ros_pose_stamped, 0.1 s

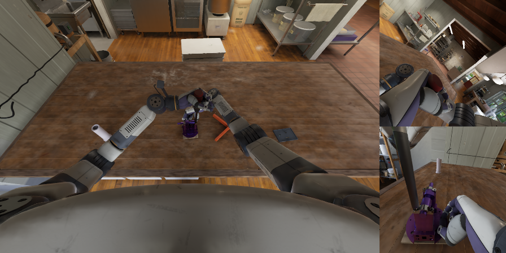R 532 8 15, -50 22 -84, 19 97 14, 0, tips 18 40 106, 19 50 107, 7 45 63, -10 43 56, -22 42 51. L 456 -89 285, -50 -86 -1, -86 50 -3, 9, tips 16 -16 126, 20 -37 117, 6 -43 77, -10 -39 76, -22 -36 74. Base. Head 0 58. Camera 119 0 656, 53 0 -85, 0 -100 0
right_pose: {position: {x: 0.5324, y: 0.0079, z: 0.0154}, orientation: {x: -0.071, y: -0.956, z: -0.095, w: 0.269}}
right_gripper: {position: 0.0000}
right_thumb: {thumb_x: 0.0180, thumb_y: 0.0405, thumb_z: 0.1059}
right_index: {index_x: 0.0194, index_y: 0.0503, index_z: 0.1070}
right_middle: {middle_x: 0.0066, middle_y: 0.0447, middle_z: 0.0628}
right_ring: {ring_x: -0.0104, ring_y: 0.0432, ring_z: 0.0557}
right_little: {little_x: -0.0218, little_y: 0.0419, little_z: 0.0509}
left_pose: {position: {x: 0.4565, y: -0.0894, z: 0.2853}, orientation: {x: 0.345, y: -0.622, z: 0.360, w: 0.604}}
left_gripper: {position: 0.0089}
left_thumb: {thumb_x: 0.0160, thumb_y: -0.0158, thumb_z: 0.1264}
left_index: {index_x: 0.0196, index_y: -0.0368, index_z: 0.1173}
left_middle: {middle_x: 0.0058, middle_y: -0.0426, middle_z: 0.0774}
left_ring: {ring_x: -0.0101, ring_y: -0.0388, ring_z: 0.0760}
left_little: {little_x: -0.0223, little_y: -0.0360, little_z: 0.0737}
base: {forward: 0.0000, left: 0.0000, turn_left: 0.000}
head: {pan: 0.002, tilt: 1.013}

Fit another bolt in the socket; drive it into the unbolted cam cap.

right_pose: {position: {x: 0.5320, y: 0.0078, z: 0.0136}, orientation: {x: -0.071, y: -0.956, z: -0.095, w: 0.269}}
right_thumb: {thumb_x: 0.0194, thumb_y: 0.0512, thumb_z: 0.0992}
right_index: {index_x: 0.0218, index_y: 0.0404, index_z: 0.1009}
right_middle: {middle_x: 0.0065, middle_y: 0.0445, middle_z: 0.0630}
right_ring: {ring_x: -0.0106, ring_y: 0.0435, ring_z: 0.0554}
right_little: {little_x: -0.0212, little_y: 0.0416, little_z: 0.0514}
left_pose: {position: {x: 0.4569, y: -0.0896, z: 0.2992}, orientation: {x: 0.344, y: -0.624, z: 0.360, w: 0.602}}
left_gripper: {position: 0.0064}
left_thumb: {thumb_x: 0.0168, thumb_y: -0.0183, thumb_z: 0.1265}
left_index: {index_x: 0.0199, index_y: -0.0364, index_z: 0.1177}
left_middle: {middle_x: 0.0063, middle_y: -0.0432, middle_z: 0.0733}
left_ring: {ring_x: -0.0102, ring_y: -0.0406, ring_z: 0.0659}
left_little: {little_x: -0.0210, little_y: -0.0389, little_z: 0.0587}
base: {forward: 0.0000, left: 0.0001, turn_left: 0.000}
head: {pan: 0.004, tilt: 1.013}
